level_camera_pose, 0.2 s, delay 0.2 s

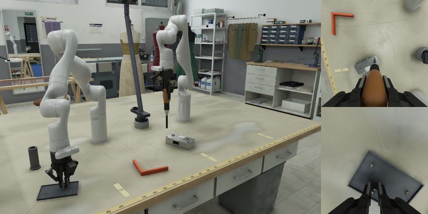R -390 567 920, 1 100 1, -69 1 -72, 13. L 34 311 1376, 1 100 -1, -46 2 89, 36. Camera 599, 0 27 96, 100 0 0
R402642480501600501431501428013 L509578594501600499454502589036

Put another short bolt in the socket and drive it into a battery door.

R402642480501600501431501428008 L509578594501600499454502589020
